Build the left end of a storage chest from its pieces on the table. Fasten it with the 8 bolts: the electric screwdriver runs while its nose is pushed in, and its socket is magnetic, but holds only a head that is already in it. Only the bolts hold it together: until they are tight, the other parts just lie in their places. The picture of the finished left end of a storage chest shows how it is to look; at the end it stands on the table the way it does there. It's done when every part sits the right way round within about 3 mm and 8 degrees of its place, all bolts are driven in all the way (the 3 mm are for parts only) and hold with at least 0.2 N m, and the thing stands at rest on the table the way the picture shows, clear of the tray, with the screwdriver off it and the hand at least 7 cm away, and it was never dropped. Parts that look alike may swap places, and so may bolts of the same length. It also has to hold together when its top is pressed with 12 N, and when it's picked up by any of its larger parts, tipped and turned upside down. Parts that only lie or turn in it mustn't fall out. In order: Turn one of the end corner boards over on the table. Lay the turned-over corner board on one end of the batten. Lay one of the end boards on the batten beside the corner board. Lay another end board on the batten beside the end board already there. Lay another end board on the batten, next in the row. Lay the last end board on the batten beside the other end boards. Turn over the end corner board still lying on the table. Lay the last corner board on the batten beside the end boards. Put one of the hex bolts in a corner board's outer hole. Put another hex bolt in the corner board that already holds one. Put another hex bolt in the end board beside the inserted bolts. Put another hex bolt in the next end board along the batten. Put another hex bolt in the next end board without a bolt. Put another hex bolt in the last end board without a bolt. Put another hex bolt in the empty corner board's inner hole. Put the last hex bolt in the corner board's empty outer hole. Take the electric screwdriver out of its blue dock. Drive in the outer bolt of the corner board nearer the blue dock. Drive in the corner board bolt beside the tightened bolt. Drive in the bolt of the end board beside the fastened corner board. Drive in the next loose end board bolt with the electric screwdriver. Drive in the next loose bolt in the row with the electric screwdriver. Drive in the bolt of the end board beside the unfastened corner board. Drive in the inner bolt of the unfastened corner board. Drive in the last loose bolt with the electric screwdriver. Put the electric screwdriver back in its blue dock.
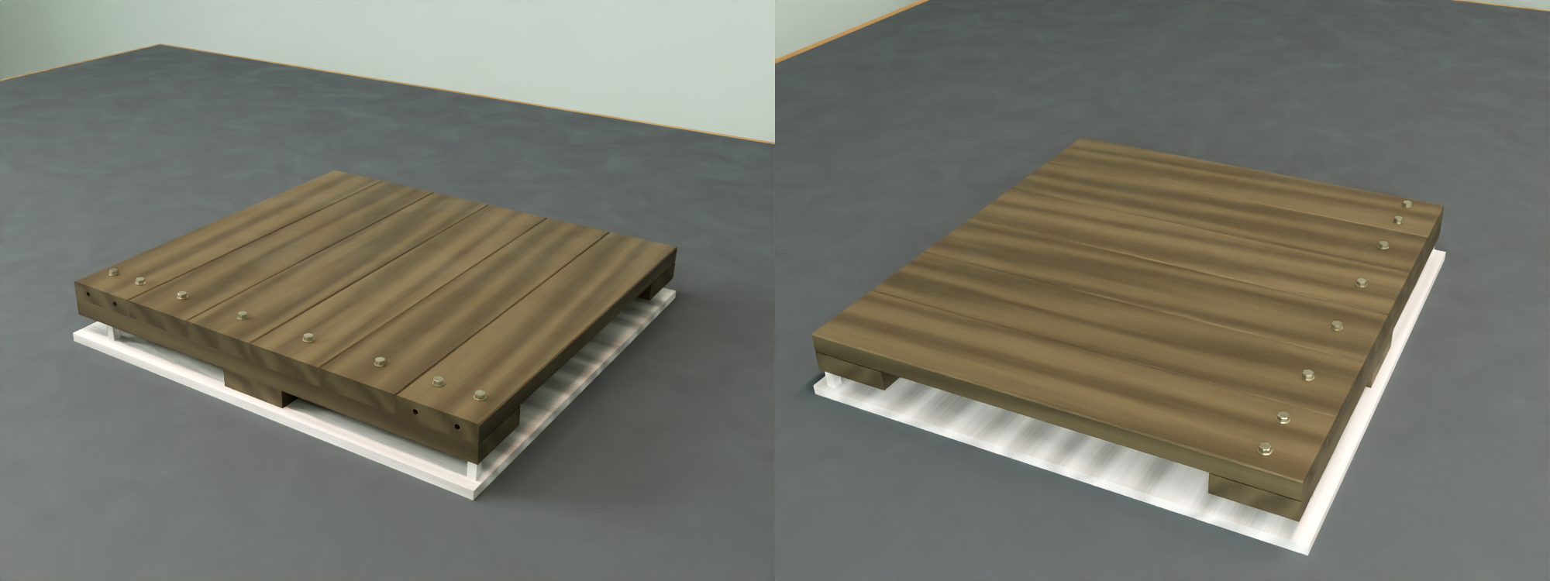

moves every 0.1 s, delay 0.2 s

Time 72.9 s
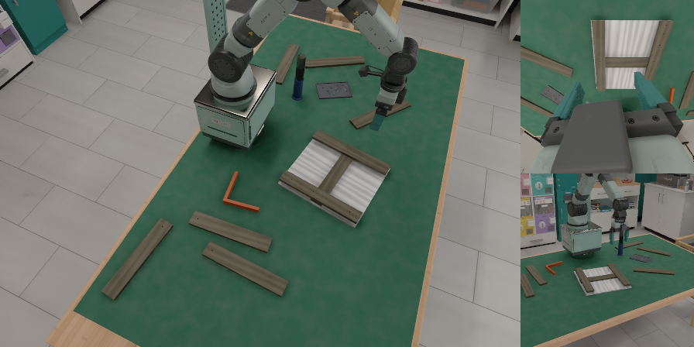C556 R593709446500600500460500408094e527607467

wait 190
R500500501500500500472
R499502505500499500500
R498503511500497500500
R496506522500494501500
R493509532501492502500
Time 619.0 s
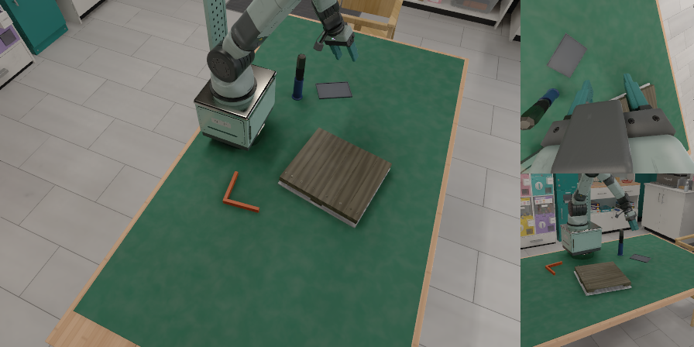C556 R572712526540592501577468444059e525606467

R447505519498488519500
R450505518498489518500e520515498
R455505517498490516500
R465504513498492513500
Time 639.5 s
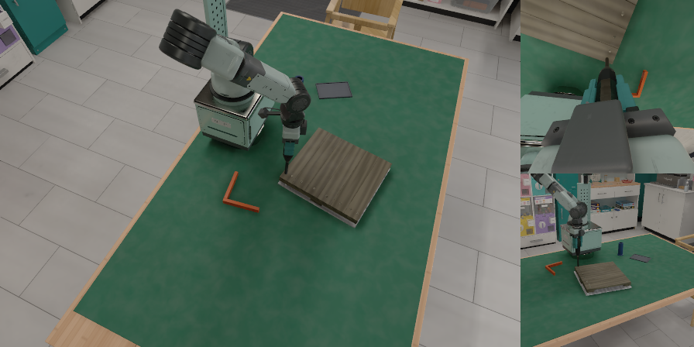C556 R523730431500600500492500400034e461620419

R499503500
hold
hold
R499504500
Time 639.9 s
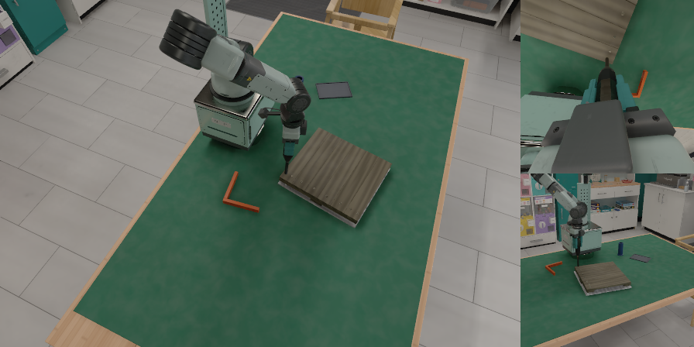C556 R523730430500600500492500400034e461620419

hold
hold
R499503500
hold
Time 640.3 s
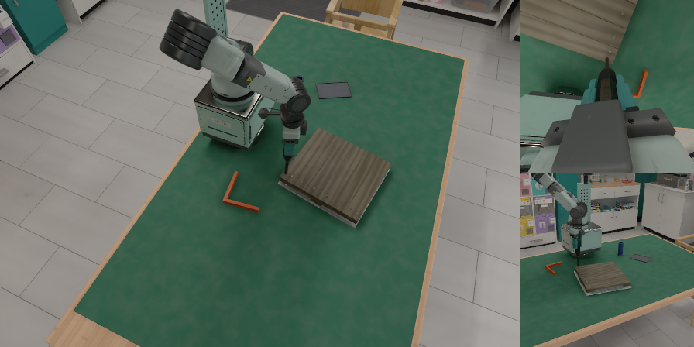C556 R523730430500600500492500400034e461620419

hold
R499504500
hold
hold
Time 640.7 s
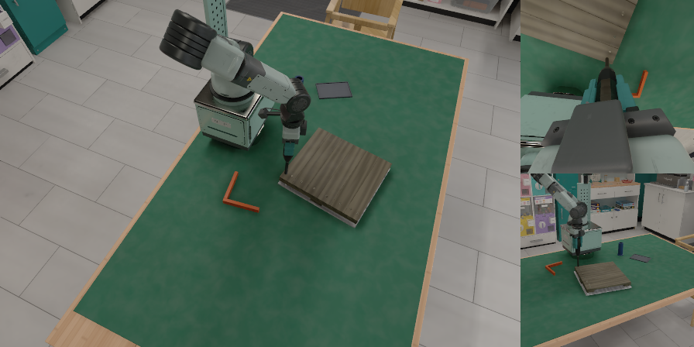C556 R523730430500600500492500400034e461620419

R499503500
hold
hold
R499504500
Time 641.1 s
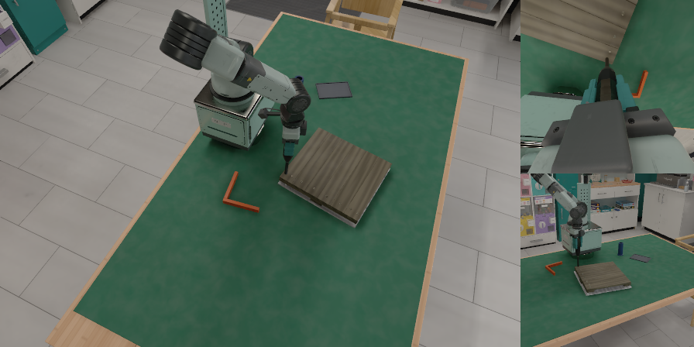C556 R523730430500600500492500400034e461620419

hold
hold
R499503500
hold
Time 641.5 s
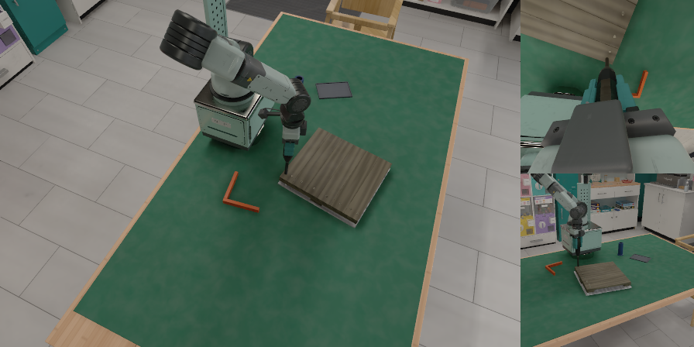C556 R523730430500600500492500400034e461620419

hold
R500504500
hold
hold
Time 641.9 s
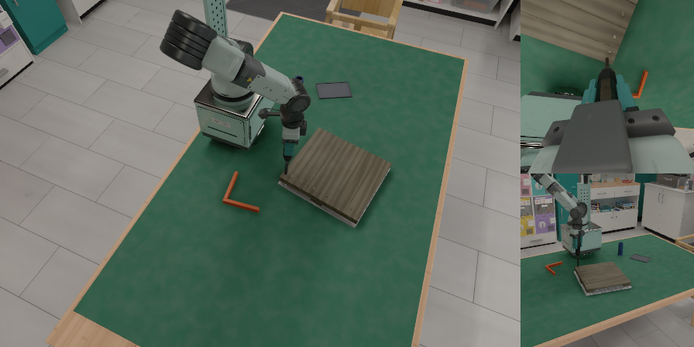C556 R523730430500600500492500400034e461620419

R499503500
hold
R499503500
R499504500
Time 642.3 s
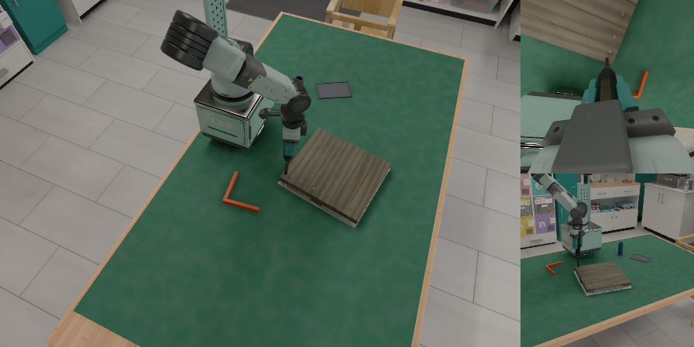C556 R523731431500600500492500400034e461620418

hold
hold
hold
hold
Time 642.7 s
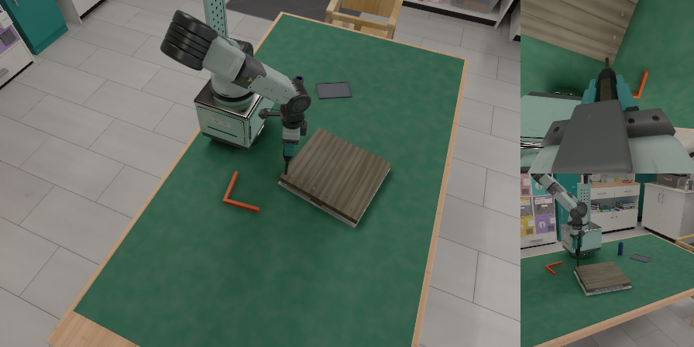C556 R523731430500600500492500400034e461620418

hold
hold
hold
hold
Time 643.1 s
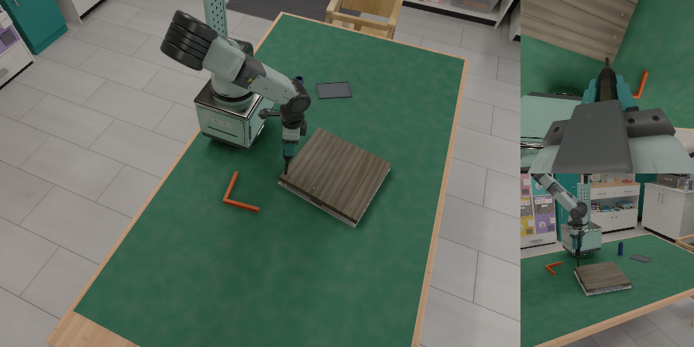C556 R523731430500600500492500400034e461620418

R499504500
hold
hold
hold
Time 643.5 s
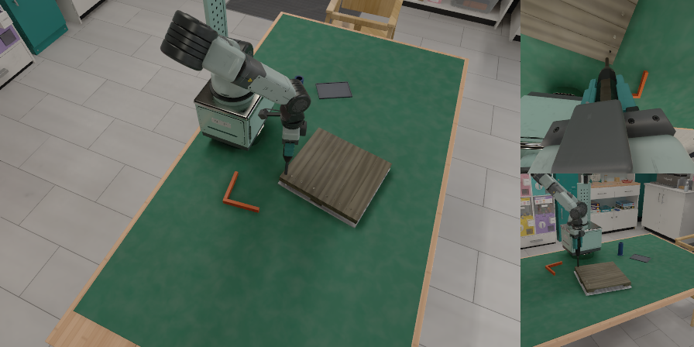C556 R523731431500600500493500400034e461620418

hold
hold
hold
Re623418614
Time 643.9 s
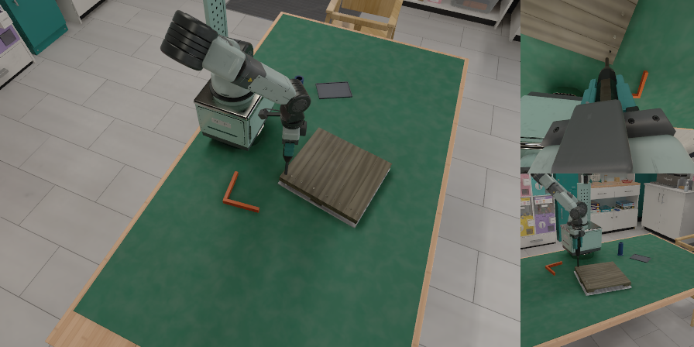C556 R523731431500600500492500400034e461620418

hold
R500500499502500500500
hold
hold
